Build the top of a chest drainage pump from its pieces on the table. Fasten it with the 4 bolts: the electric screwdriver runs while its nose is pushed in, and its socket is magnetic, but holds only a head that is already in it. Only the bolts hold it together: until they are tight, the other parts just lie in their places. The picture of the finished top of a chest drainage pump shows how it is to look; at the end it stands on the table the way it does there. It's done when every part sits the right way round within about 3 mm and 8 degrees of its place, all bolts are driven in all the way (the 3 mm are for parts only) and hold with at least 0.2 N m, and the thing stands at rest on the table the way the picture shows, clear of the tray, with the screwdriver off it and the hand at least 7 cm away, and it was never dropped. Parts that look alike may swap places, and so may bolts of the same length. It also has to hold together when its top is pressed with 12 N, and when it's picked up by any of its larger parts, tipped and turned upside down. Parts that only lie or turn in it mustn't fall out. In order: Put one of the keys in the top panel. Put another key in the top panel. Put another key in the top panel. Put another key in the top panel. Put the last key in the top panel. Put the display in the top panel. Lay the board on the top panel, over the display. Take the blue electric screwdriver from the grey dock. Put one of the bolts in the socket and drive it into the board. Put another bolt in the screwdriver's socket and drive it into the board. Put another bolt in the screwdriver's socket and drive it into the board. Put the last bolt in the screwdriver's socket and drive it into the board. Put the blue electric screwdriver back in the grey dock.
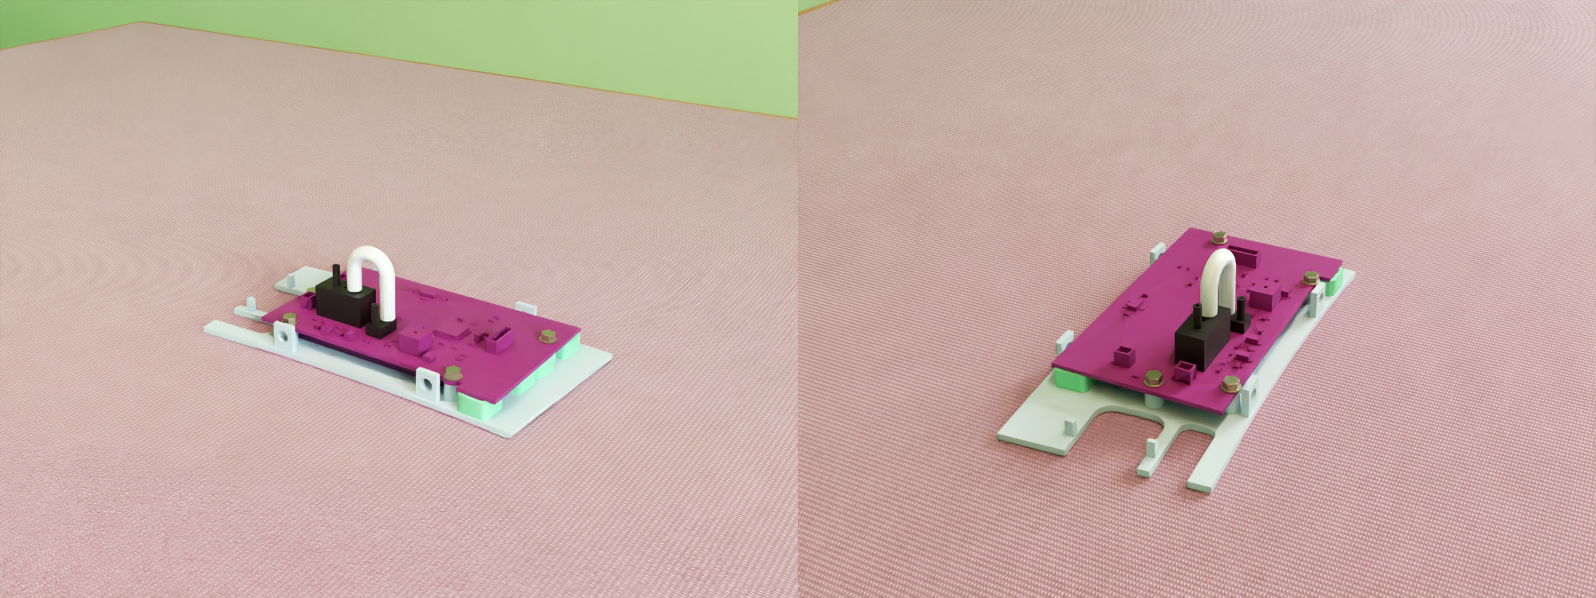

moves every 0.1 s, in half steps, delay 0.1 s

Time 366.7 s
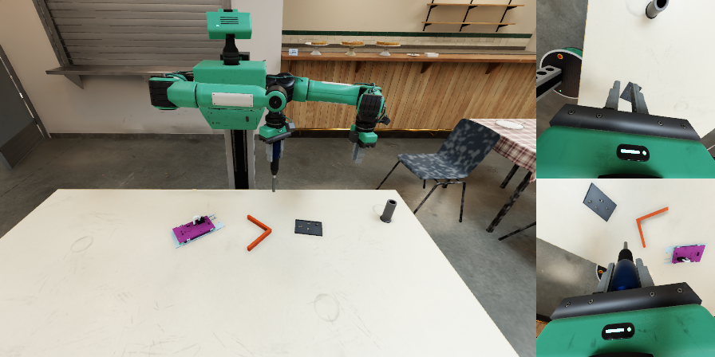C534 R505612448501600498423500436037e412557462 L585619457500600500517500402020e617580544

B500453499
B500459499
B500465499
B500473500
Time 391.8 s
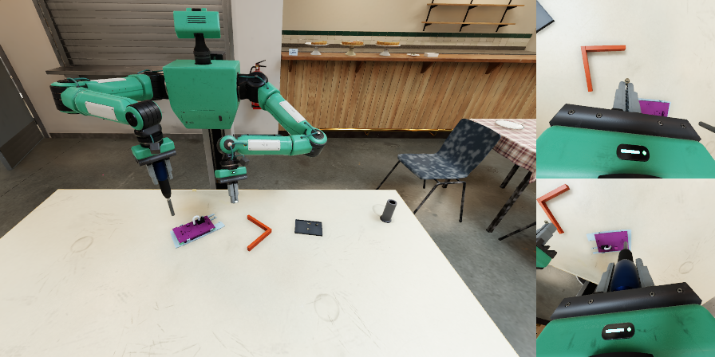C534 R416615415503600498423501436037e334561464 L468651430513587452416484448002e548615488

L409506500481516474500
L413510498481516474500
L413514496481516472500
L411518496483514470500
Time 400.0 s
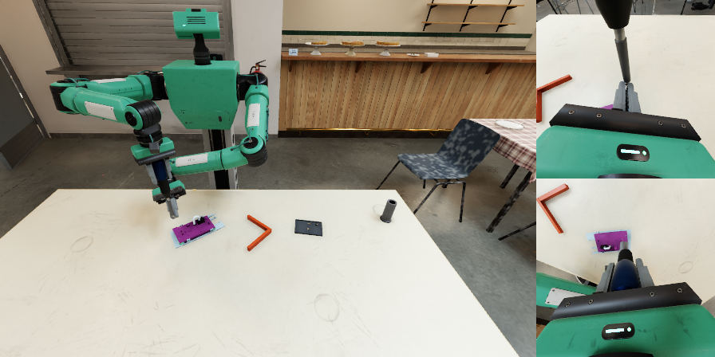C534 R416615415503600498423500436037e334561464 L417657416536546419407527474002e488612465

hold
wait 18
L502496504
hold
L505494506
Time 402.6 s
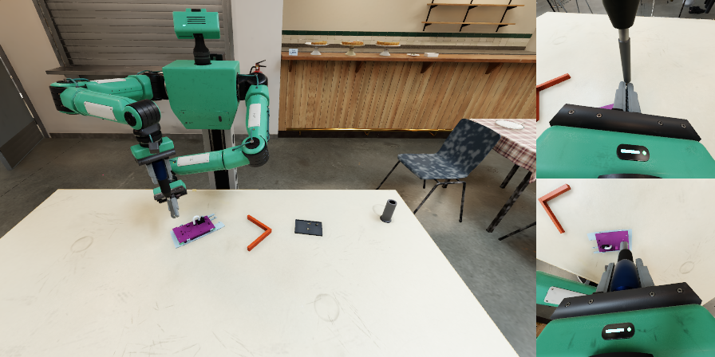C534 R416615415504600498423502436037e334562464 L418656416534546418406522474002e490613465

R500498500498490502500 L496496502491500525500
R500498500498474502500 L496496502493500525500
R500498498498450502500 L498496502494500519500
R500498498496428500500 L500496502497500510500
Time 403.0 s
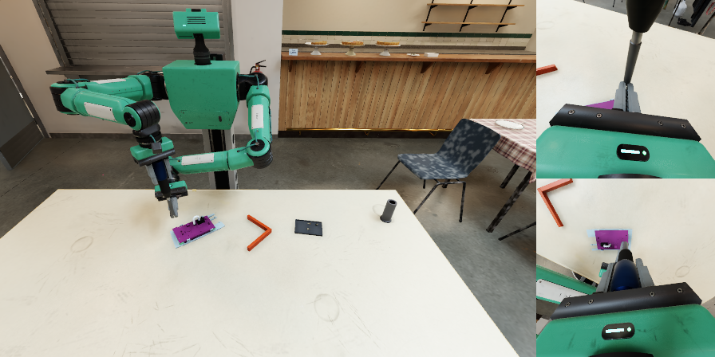C534 R416615415504600499429502430037e334562464 L417656416527547416404506473002e494615466

R498498500498416500500 L500496502
R498498500498416500500
R500498500498414500500 L500496504498500500500
R500498500498414500500e510502497
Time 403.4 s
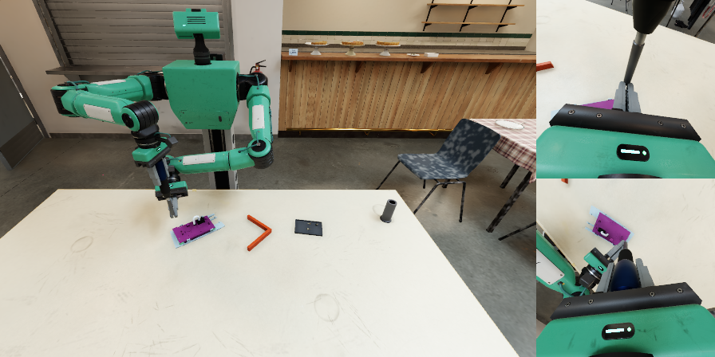C534 R416615414504600501485502401037e335564464 L417656416524547415404501473002e495616467

R500498500498426500500
R500498502498442500500 L500496502
R500498502498462500500 L500498502
L500500500
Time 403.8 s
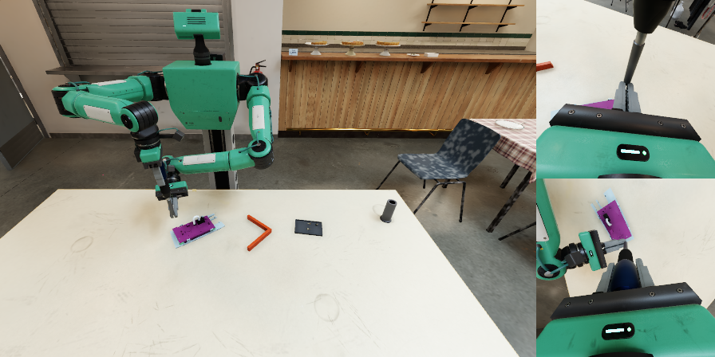C534 R416615414504600503533501406037e335564463 L417656416524547415404501473002e495616466

hold
R500498504
hold
hold
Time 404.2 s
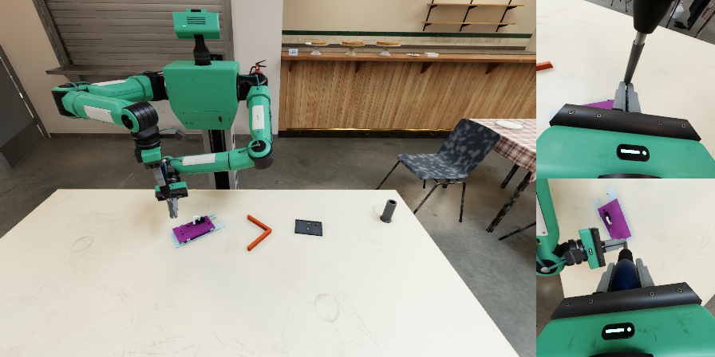C534 R416615414504600502537501407037e335565463 L417657415524547415404501473002e495616467

hold
hold
hold
hold
hold
L500498502
hold
hold
L500498504
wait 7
L500500502
hold
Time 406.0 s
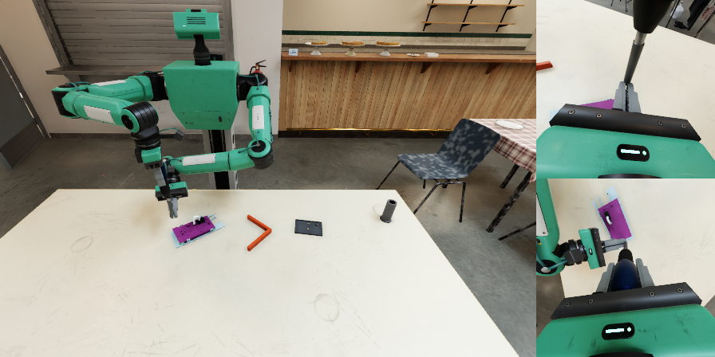C534 R416615414503600503536501407037e335565463 L416657416524547415404501473002e495616467

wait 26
L502498502
hold
L500496500
L500498500500500500515
L500498502500500500507
hold
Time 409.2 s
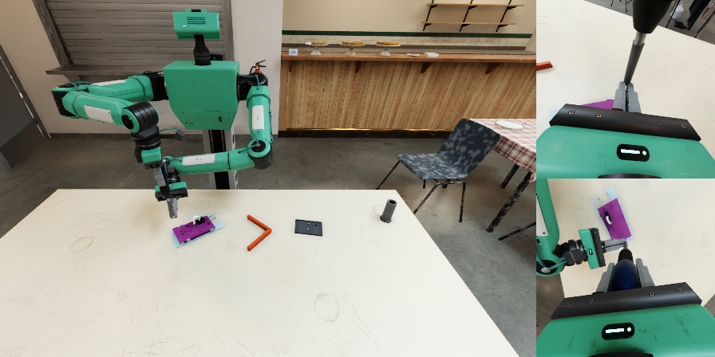C534 R416615414503600502536501407037e335565463 L416657415524546415404501473004e495616467

hold
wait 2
L499494508
L498490516
L495488525
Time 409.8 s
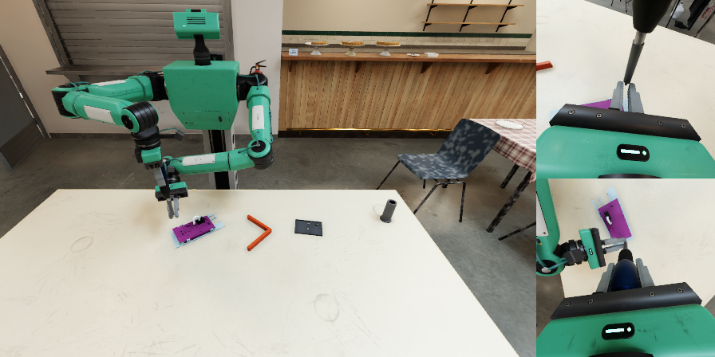C534 R416615414503600503536501407037e335565463 L416657416524547415404501473009e495616467

L494496533502498500500
L494516537504496502500
L500544532504494504500
L503570526506494503491
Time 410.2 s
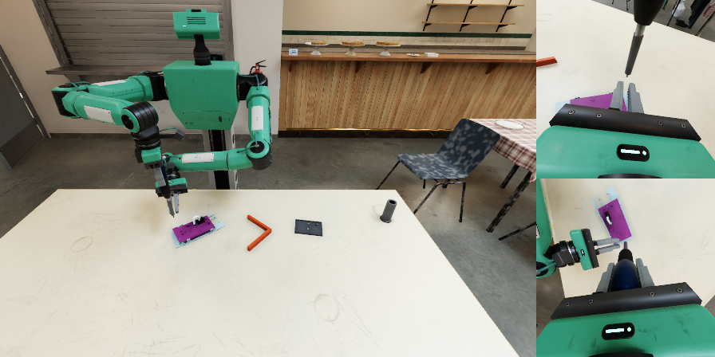C534 R416615414503600503536501407037e335565463 L415657422525548416404501472009e493618467

L502584518506492503500
L499582512506492501500
R500496502 L501566508
R500502502 L503546506502498502500
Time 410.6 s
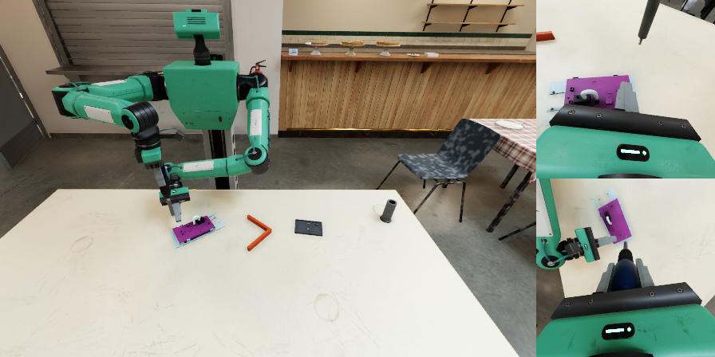C534 R416615414503600503536501407037e335565463 L415673426529552420406501467000e490627472

R502512502 L502530504
R502524502 L502518502
R502534504 L500512502
R502542504 L500508502
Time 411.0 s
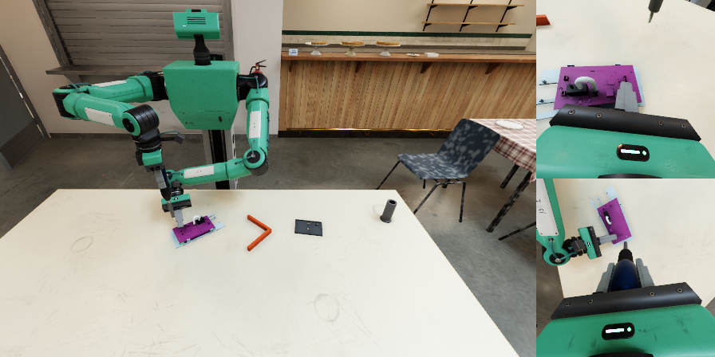C534 R416618414503600503536501407037e335566463 L416681426529553420406500466000e490630474

R502546504 L500504504
R502546504 L500504504
R501546506
R500540504
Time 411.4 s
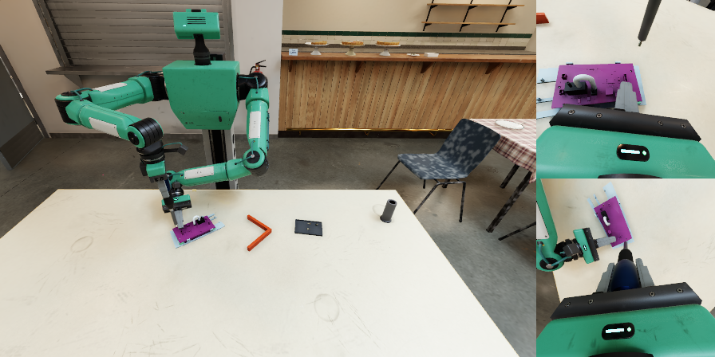C534 R416629414504600503536501407037e335572463 L415682426529553420406500466000e489631474

R500532502
R502528502
R502526502
R500522500
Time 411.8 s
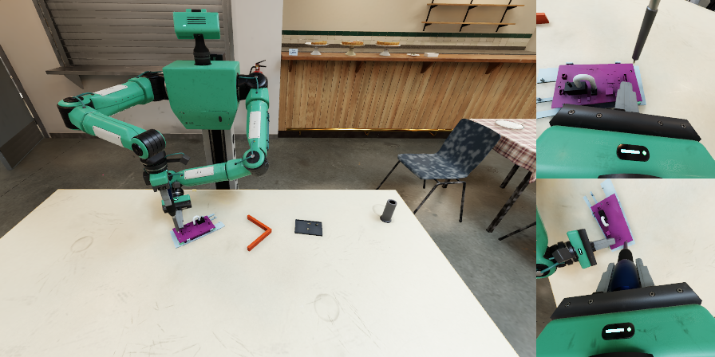C534 R416637415503600503536501407037e335576463 L415682426529552420406500466000e489631474

R500514500
R500506502
hold
R502496502
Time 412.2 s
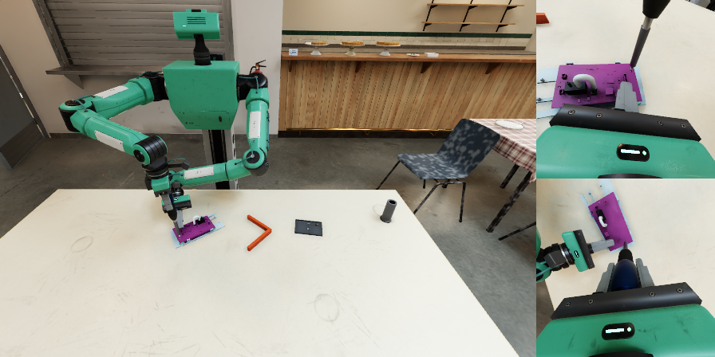C534 R416641414503600503536501407037e336578463 L415682426529552420406500466000e489631474

hold
hold
hold
hold
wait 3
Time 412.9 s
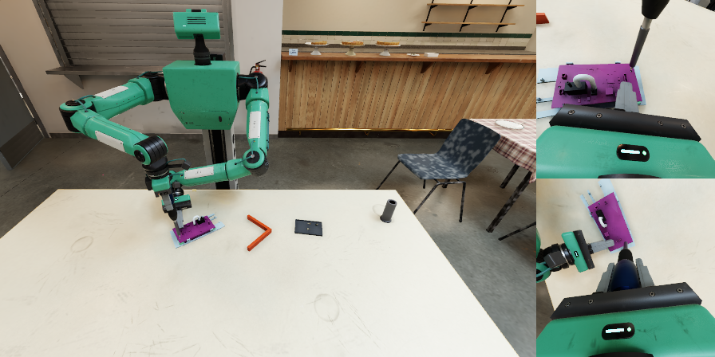C534 R416641414503600503536501407037e336578463 L415682426529552420406500466000e489631474

hold
hold
hold
hold
hold
hold
hold
hold
hold
R500496502
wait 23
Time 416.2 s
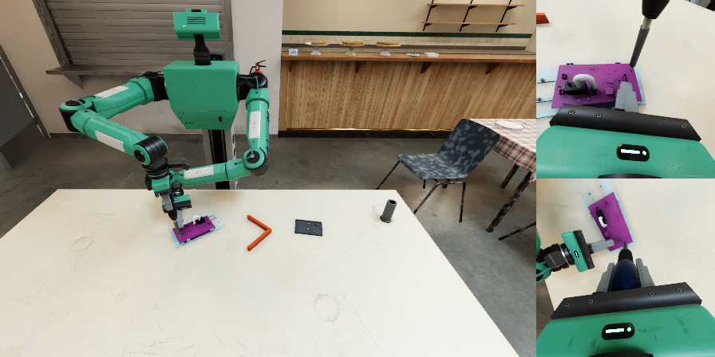C534 R416641414503600503536501407037e336578463 L415682426529552420406500466000e489631474

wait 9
R500498502
R498500502 L500506502
R498502502
R500504502 L500508502
R500506500
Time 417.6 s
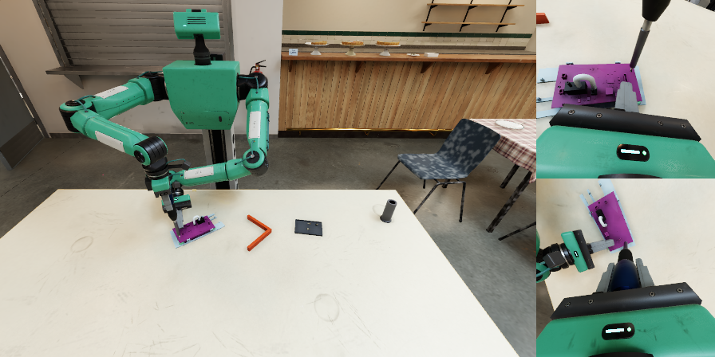C534 R416642415503600503536501407037e335578463 L415682426529552420406500466000e489631474

R500504498
R500502496
R502500496
hold
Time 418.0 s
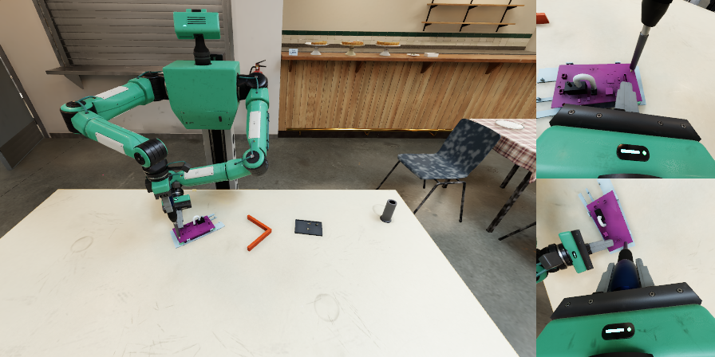C534 R416643414503600503536501407037e336579463 L415682426529552420406500466000e489631474

R502498500
R502498502
R500500502
hold
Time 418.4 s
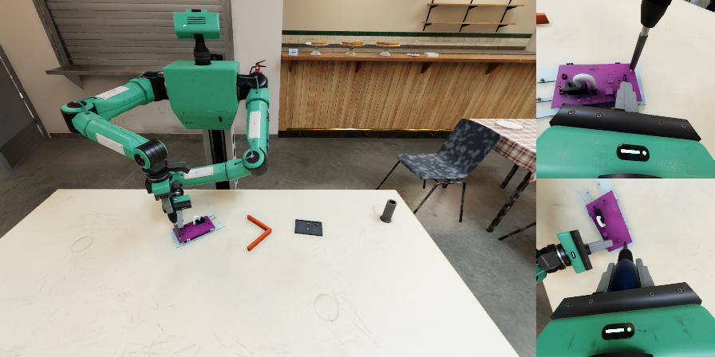C534 R416644414503600503536501407037e336579462 L415682426529552420406500466000e489631474

R500498502
hold
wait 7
R500498500
R500502500
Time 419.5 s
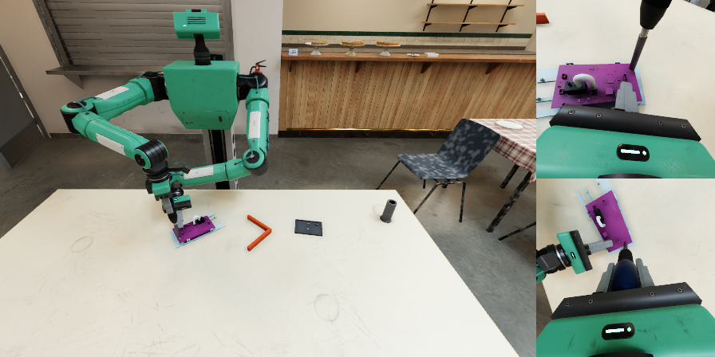C534 R416644414503600503536501407037e336580463 L415682426529552420406500466000e489631474

R500506500
R500506500
R500502500
R500504500
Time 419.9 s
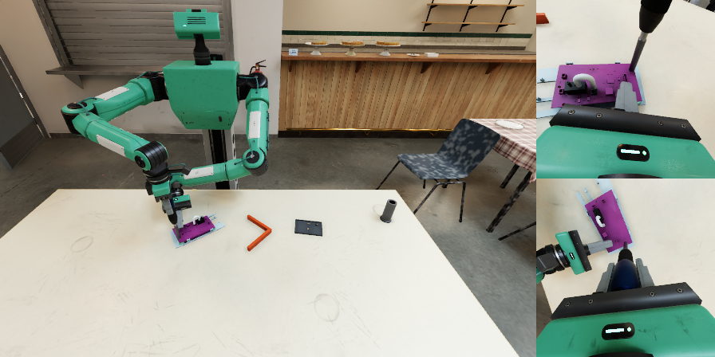C534 R416645414503600503536501407037e336580463 L415682426529552420406500466000e489631474

R500506500
R500508500498500500500
hold
hold
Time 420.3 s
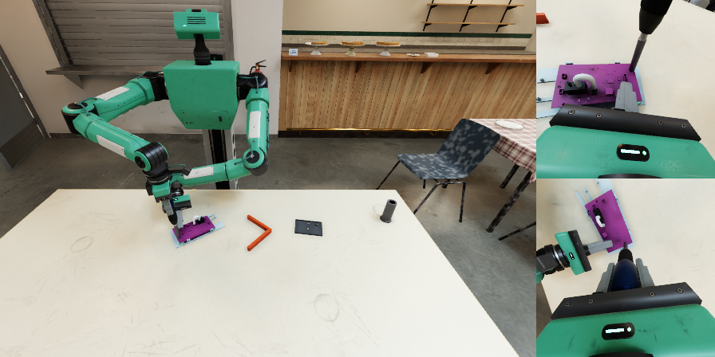C534 R416646414503600503537502407037e336581462 L415682426529552420406500466000e489631474

R500506500
hold
hold
R500506500
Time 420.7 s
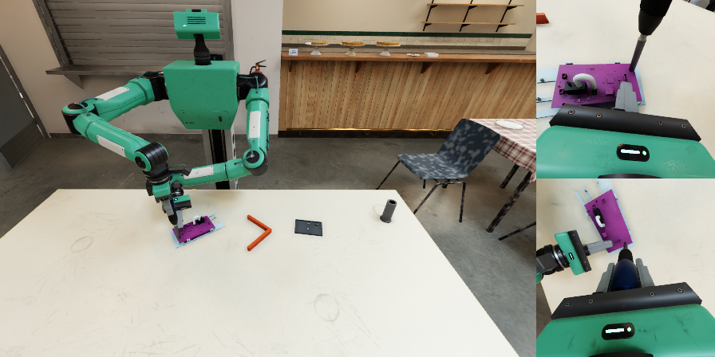C534 R416646414503600503537501407037e337581462 L415682426529552420406500466000e489631474

hold
R500506502
R500508502
hold
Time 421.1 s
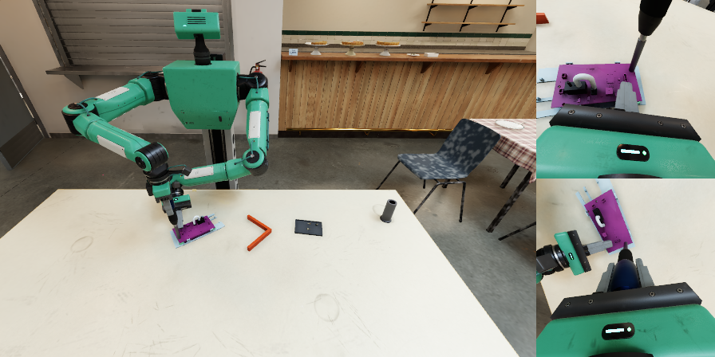C534 R416646414503600503537501407037e336581462 L415682426529552420406500466000e489631474

hold
R500508500
hold
R502508502
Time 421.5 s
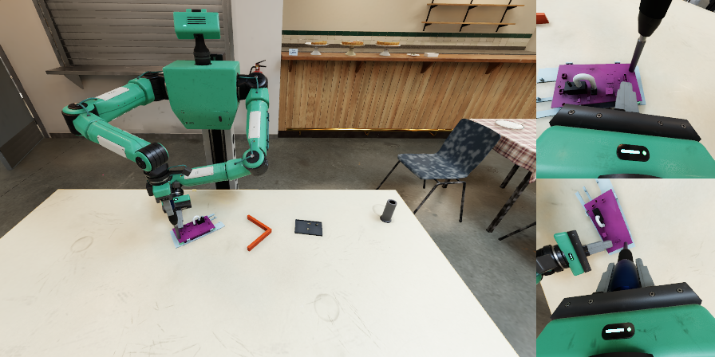C534 R416646414503600503537501407037e336581462 L415682426529552420406500466000e489631474

hold
hold
hold
hold
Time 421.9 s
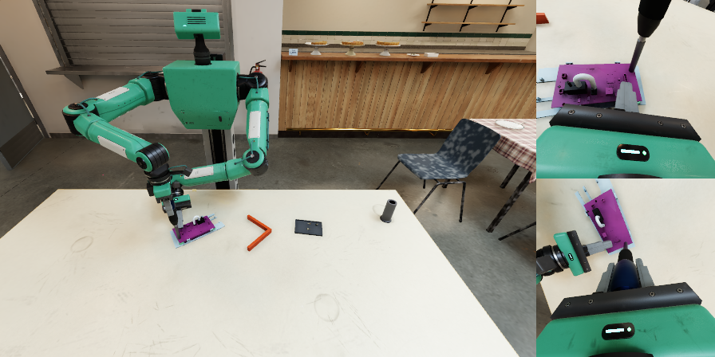C534 R416647414503600502537501407037e337581462 L415682426529552420406500466000e489631474

R500506502
hold
hold
hold
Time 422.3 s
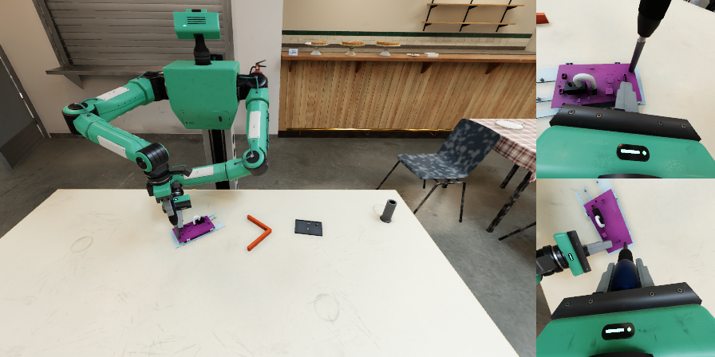C534 R416647414503600502537501407037e337581462 L415682426529552420406500466000e489631474

hold
R500506502 L502508502
hold
hold
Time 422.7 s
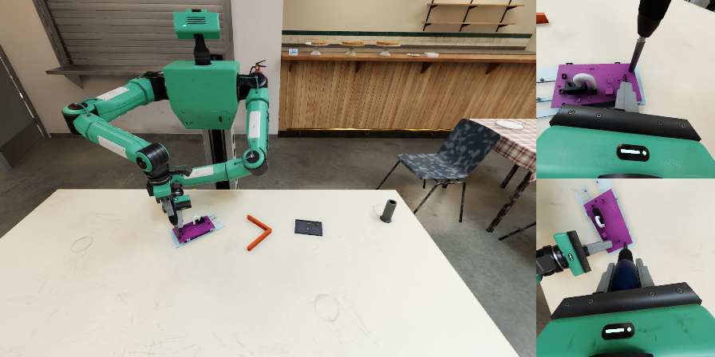C534 R416647414503600502537501407037e337581462 L415682426529552420406500466000e489631474

R500506502
R500508502
hold
hold
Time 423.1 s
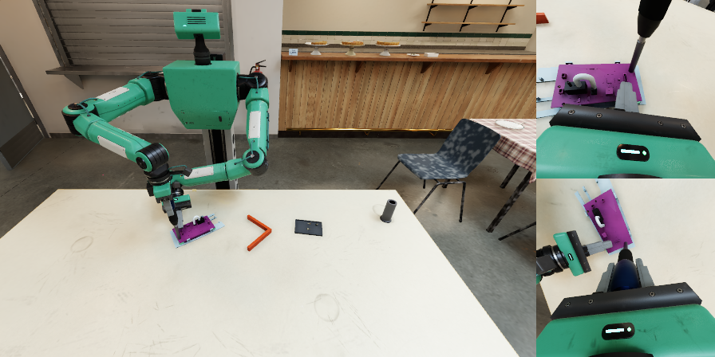C534 R416647414503600502537501407037e336581463 L415682426529552420406500466000e489631474

hold
hold
hold
hold
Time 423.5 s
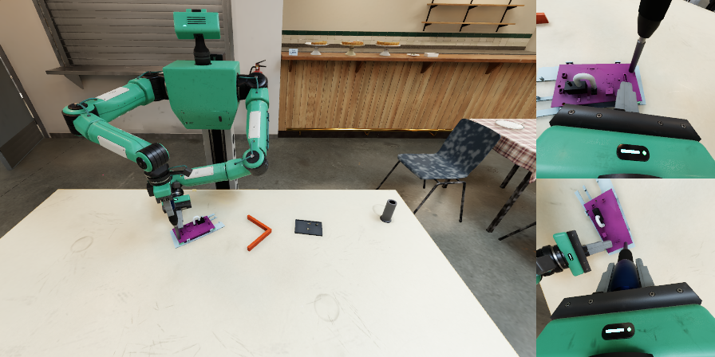C534 R416647414503600502537501407037e336581463 L415682426529552420406500466000e489631474

hold
hold
R500504502
R502502502
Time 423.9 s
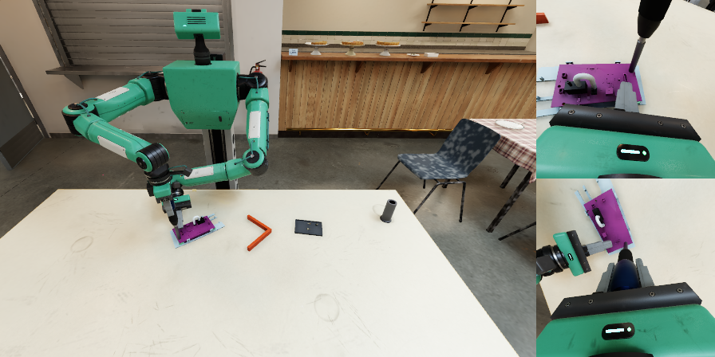C534 R416647414503600502537501407037e336581463 L415682426529552420406500466000e489631474

R502498502
R502492502
R500486502
R500476502
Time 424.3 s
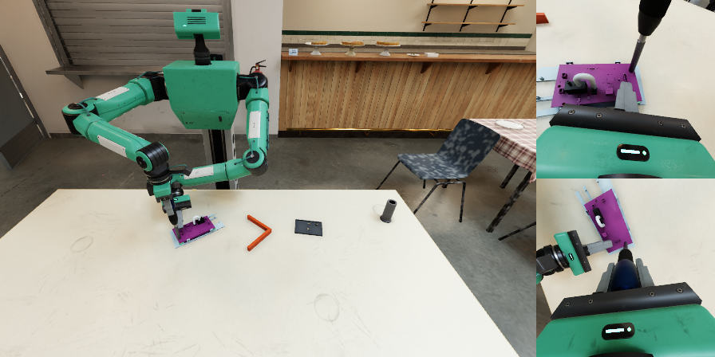C534 R416646414503600502536501407037e337581462 L415682426529552420406500466000e489631474

R500458502
R502448502
R502448502
R502456502
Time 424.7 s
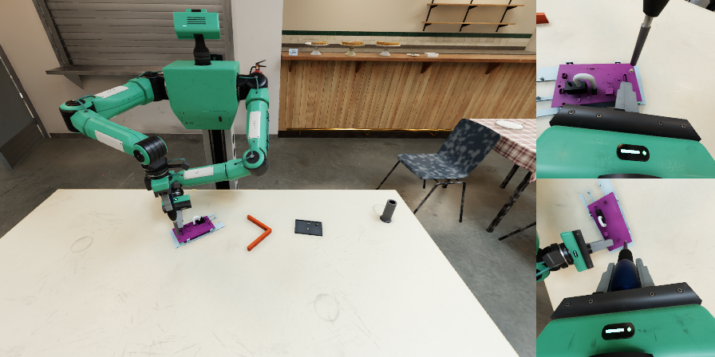C534 R416640414503600502536501407037e336578463 L415682426529552420406500466000e489631474

R502468502
hold
hold
hold
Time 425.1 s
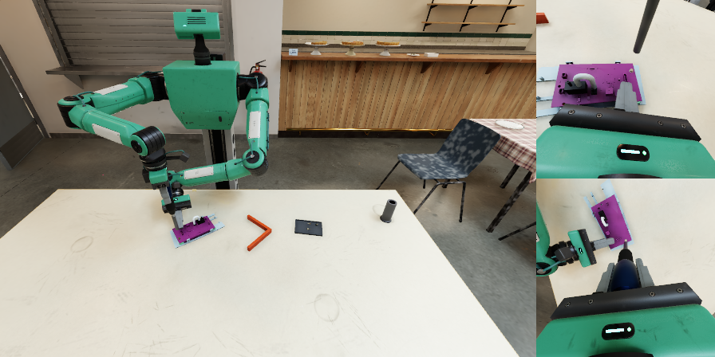C534 R417633414503600502536501407037e336574463 L415682426529552420406500466000e489631474

hold
R500496502
hold
hold
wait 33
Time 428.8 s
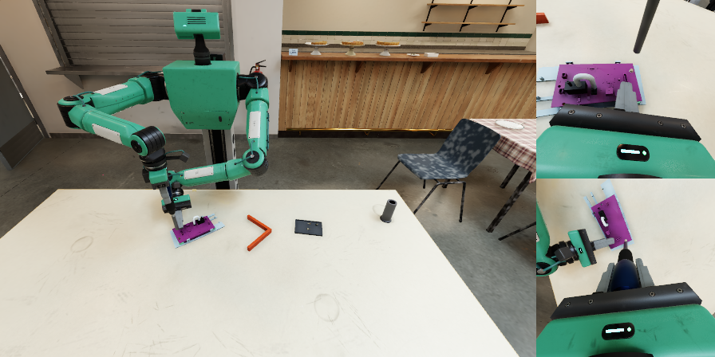C534 R416633414503600502536501407037e336574463 L415682426529552420406500466000e489631474

hold
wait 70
L502506502
L502502502
L500494504
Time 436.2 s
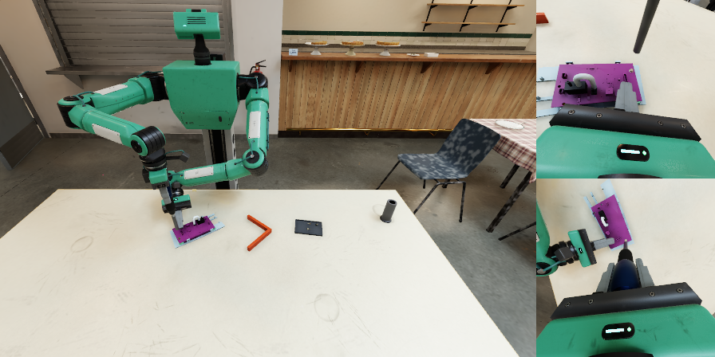C534 R416633414503600502536501407037e336574463 L415682426529552420406500466000e489631474

L501484506
L497468512
L494454519
L493444523
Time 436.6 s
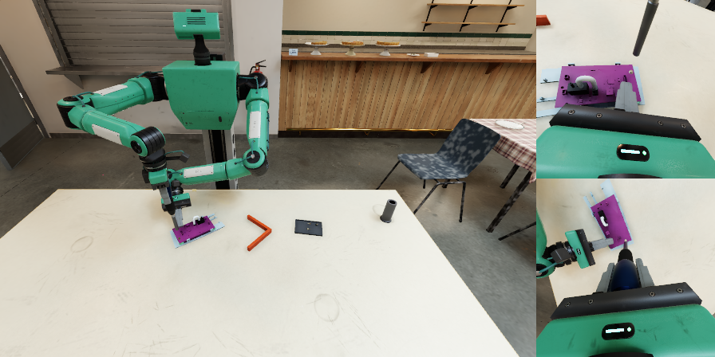C534 R416634414503600502536501407037e336574463 L415680427529553420406500466000e490630474

L496440521500498502500e499478488
L504448518501494508500
L515460512502490516500
L527478509504484522500
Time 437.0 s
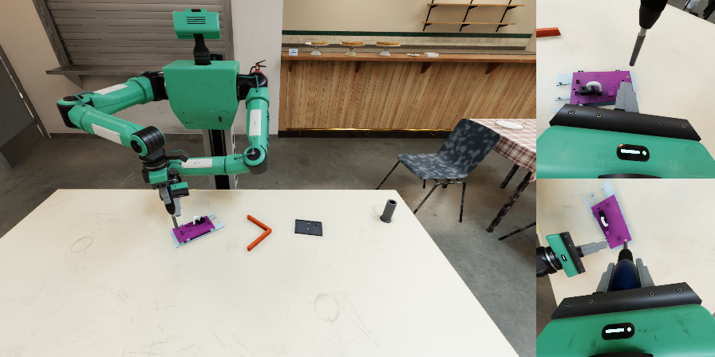C534 R416633414503600502536501407037e336574463 L414667431529554421407498465000e490626472

L535488504505480526500
L537498504505478528500
L538502502505478528514
L538506502505478528506
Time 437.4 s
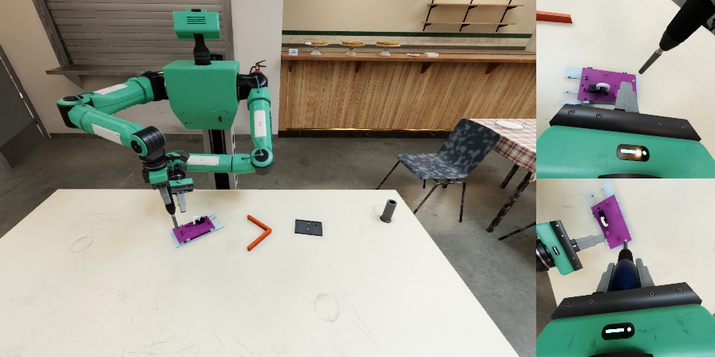C534 R416633414503600502536501407037e336574463 L420665432528562427414483452000e497629474

L538504502505476528500
L538506502507474527500
L538506502507474527505
L539506504507474525500
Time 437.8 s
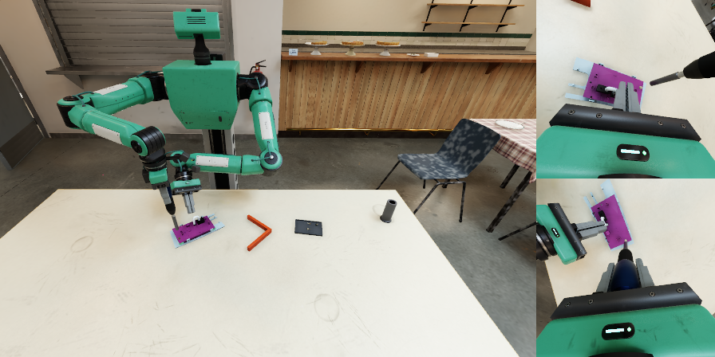C534 R416633414503600502536501407037e336574463 L428666432527571435428470437002e505634478

L541506507507474523500
L539504508507472523500
L539506506507472523504
L537504504506472521500
